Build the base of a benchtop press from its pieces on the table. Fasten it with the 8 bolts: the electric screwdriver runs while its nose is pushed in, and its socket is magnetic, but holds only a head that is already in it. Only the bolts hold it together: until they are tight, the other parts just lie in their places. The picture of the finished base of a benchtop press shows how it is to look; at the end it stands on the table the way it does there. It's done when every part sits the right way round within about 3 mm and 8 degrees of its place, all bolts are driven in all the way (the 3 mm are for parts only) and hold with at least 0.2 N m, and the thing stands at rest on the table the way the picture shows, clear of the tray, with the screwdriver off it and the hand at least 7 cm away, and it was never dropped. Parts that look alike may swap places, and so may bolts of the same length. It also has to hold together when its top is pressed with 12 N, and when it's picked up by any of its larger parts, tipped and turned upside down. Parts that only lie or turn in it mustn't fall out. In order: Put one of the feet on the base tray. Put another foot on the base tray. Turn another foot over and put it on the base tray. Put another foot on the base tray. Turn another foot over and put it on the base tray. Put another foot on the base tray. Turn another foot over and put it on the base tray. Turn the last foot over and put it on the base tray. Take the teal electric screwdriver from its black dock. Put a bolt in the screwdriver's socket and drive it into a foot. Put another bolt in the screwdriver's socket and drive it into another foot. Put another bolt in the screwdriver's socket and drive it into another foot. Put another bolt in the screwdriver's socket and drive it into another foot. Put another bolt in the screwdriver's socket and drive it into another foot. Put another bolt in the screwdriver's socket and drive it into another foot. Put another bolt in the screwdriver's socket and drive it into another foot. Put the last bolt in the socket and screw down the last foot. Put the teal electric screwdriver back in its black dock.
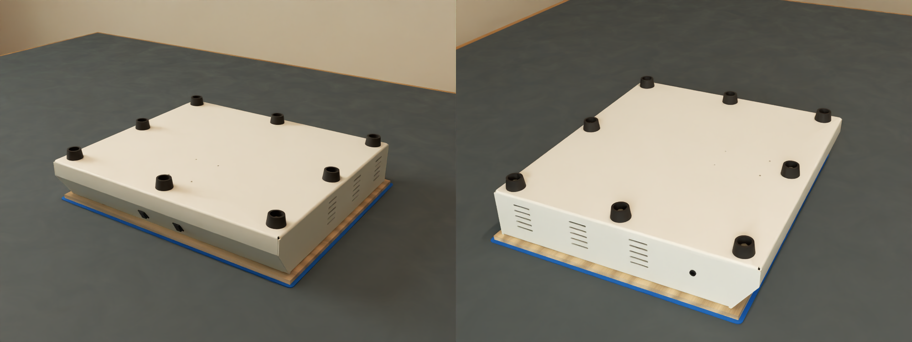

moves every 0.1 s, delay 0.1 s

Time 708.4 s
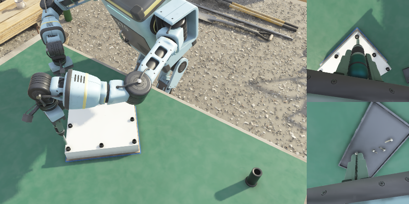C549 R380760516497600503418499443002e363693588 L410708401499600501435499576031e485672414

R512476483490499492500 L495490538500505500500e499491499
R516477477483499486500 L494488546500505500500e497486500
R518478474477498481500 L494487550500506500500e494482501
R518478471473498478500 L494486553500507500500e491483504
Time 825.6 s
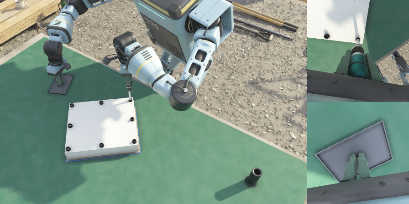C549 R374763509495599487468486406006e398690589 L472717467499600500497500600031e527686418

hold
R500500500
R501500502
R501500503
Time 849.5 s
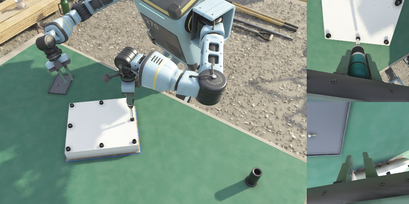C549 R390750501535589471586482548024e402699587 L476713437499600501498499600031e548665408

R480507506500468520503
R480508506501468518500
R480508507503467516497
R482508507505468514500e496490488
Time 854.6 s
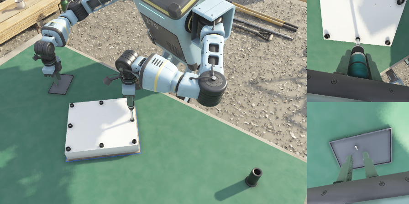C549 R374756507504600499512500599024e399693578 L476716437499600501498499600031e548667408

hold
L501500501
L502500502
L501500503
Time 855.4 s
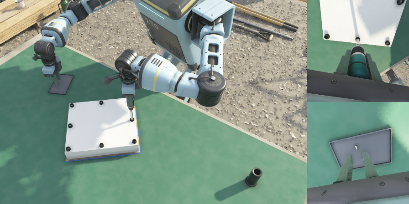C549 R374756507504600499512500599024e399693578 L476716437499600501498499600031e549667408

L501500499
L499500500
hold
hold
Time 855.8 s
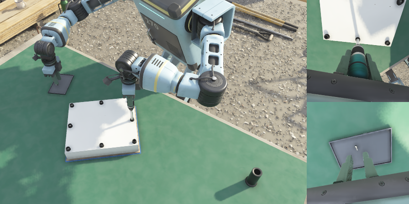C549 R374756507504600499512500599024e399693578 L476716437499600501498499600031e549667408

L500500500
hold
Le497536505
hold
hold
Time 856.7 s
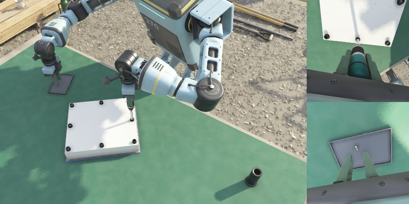C549 R374756507504600499512500599024e400693578 L476716437499600501498499600031e548676410

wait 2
L500503500
hold
L500504500
L500504500
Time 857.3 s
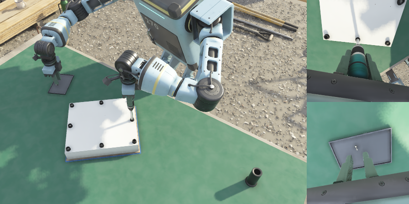C549 R374756507504600499512500599024e400693578 L476717437499600501498499600031e548676410

hold
L500504500
hold
L500504500
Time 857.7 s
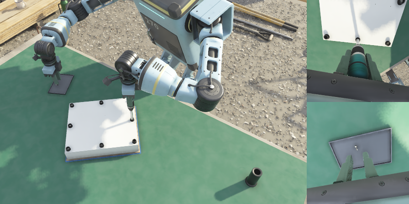C549 R374756507504600499512500599024e400693578 L476717437499600501498499600031e548676410

hold
L500504500
hold
L500505500
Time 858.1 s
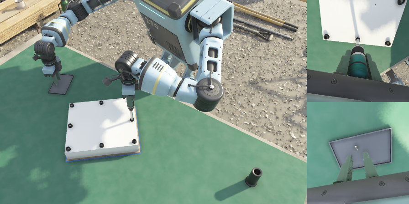C549 R374756507504600499512500599024e400693578 L476717437499600501498499600031e548676410

hold
hold
hold
hold
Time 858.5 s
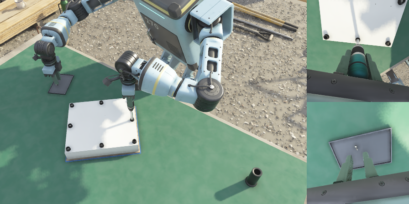C549 R374756507504600499512500599024e400693578 L476717437499600501498499600031e548677410

hold
L500504500
hold
hold
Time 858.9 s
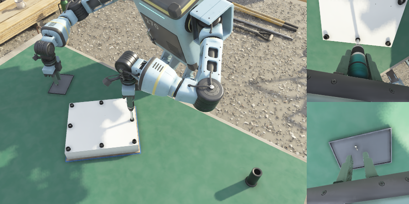C549 R374756507504600499512500599024e399693578 L476717437499600501498499600031e548677410

L500505500
hold
hold
hold
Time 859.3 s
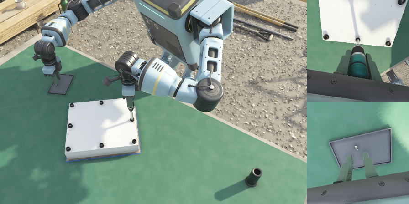C549 R374756507504600499512500599024e399693578 L476718437499600501498499600031e548677410

hold
hold
hold
L500505499
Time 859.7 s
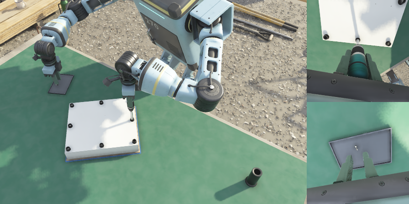C549 R374756507504600499512500599024e399693578 L476718437499600501498499600031e548677410

hold
hold
L500504500
hold
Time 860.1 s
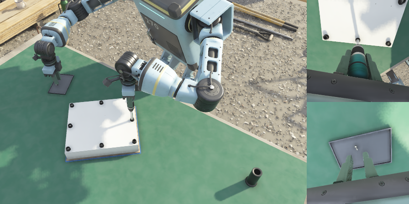C549 R374756507504600499512500599024e399693578 L476718437499600501498499600031e548677410

hold
hold
hold
R500502500500499500488
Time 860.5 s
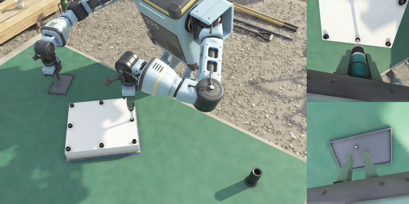C549 R374756507504600499512500599024e399693578 L476718437499600501498499600031e548677410

R499508500500497500500
R499513500500495500490
R499513500500495500500
R499510499500497500500
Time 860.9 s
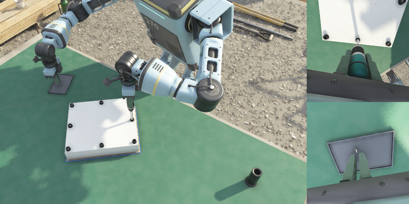C549 R373760507504600500507500600008e400694577 L476718437499600501498499600031e548677410

R500509499
R500507499
R499504500
hold
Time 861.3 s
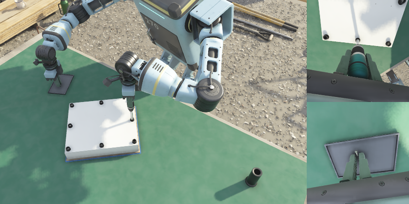C549 R373763507504600500506500600008e401695577 L476718437499600501498499600031e548677410

L500505500
R500500500500500500503
R500500500500500500503
R499500500500500500497
R498500500
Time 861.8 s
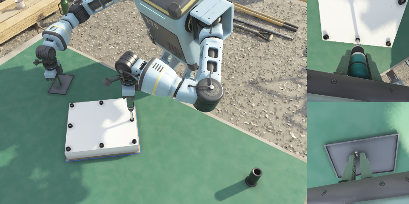C549 R373763507504600500506500600011e401695577 L476718437499600501498499600031e548677410

R496500500
R496500500
R496500499
hold
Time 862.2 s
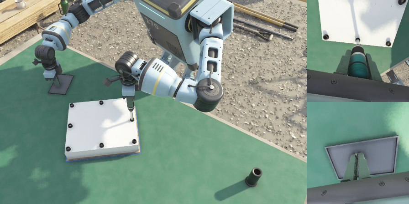C549 R372763507504600500506500600005e401695576 L476718437499600501498499600031e548677410

hold
R500501500500500500495
hold
hold
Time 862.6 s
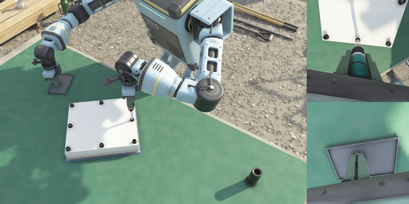C549 R371763507504600499506500600002e401695576 L476718437499600501498499600031e548677410

hold
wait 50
L500504499
R502495499 L500500499
R506486498 L501495500
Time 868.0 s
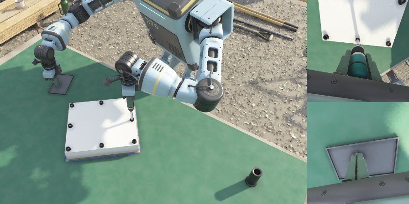C549 R372763507504600500506500600002e401695576 L476718437499600501498499600031e548677410

R512481496499506498500 L501489500
R518482494497515494500 L500484501
R522485492496523490500 L494478507500499500500e489487500
R522488492495530487500 L487477515e480482501
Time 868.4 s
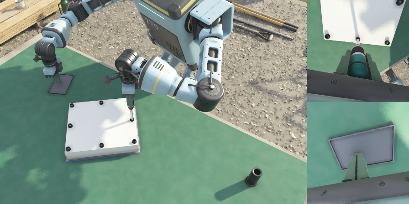C549 R378755505509600496520503598002e400694579 L476713437499600501498499600031e546674410

R521491492495533486500 L479477524500496500500e471475503
R521493493495534485500 L474478532500493500500e462476507
R521493493497533484500 L471480537500492500500e458478511
R521493494500533482500 L469482538500491500500e458476514
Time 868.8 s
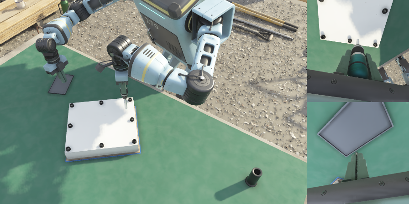C549 R387751501524595481564500577002e401698584 L467704449499600501491499600031e531664412

R521492492501532481500 L468483537500491500500
R522493492501532480500 L468483538500491500500e458483522
R522493492502531480500 L468483538500492501500
R521492493505530478500 L468482537500492501500
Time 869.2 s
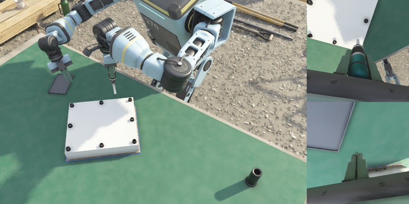C549 R396748498537587467589477539002e404702588 L453696465499600500478500597031e513656422

R522492493506529476500e503507507 L470484534500492500500
R522491492506528476500 L473485531500493500500
R521492493508527476500 L480488524500494501500
R521491493509527475500 L486491518500496501500
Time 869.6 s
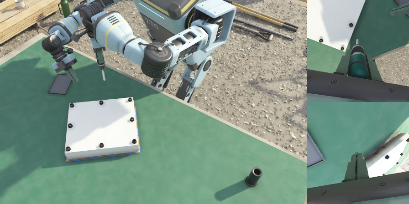C549 R405744494549575456583445497002e405705591 L441690479499600500467500594031e499652433

R521492494510525474500 L493495509
R520492494510524473500 L497498503501499500500
R519491492510523473500
R520491492511523473500 L500500500500500500500
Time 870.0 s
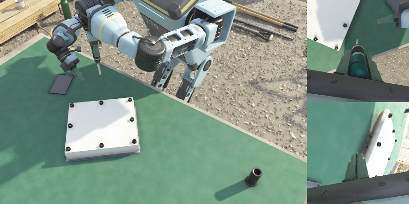C549 R412741492556564448555424466002e407708593 L438688483499600500464499593031e497651435

R520490493512521472500
R519490494514519471500e504505505
R519491494514518470500 Le501496499
R519491493514518470500
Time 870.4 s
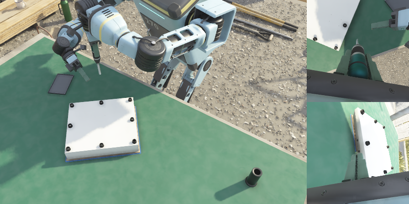C549 R421736488563548438500421439002e410712596 L438688483499600500464499593031e497651435

R520491493514517470500
R519490492515515469500
R520492493515513468500e507504502
R520491493515512469500
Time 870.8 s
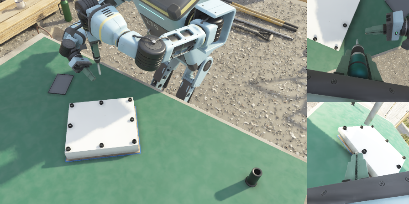C549 R429733485565533432453447429002e413715598 L438688483499600500464499593031e498650435

R519492494515511471500
R518494495514510473500
R513493496510508478500
R508495498507505484500
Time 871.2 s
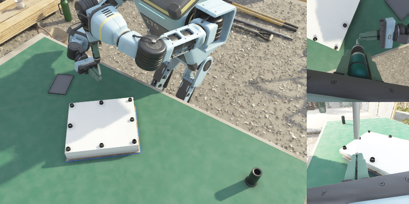C549 R437730483565520427427488432002e415717599 L438688483499600500464499593031e498650435

R505498499504503491500
hold
R500500500
hold
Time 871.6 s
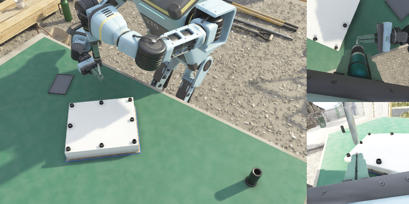C549 R439729483564516425424500435002e416717600 L438688483499600500464499593031e498650435

hold
hold
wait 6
L502503500
L504509501
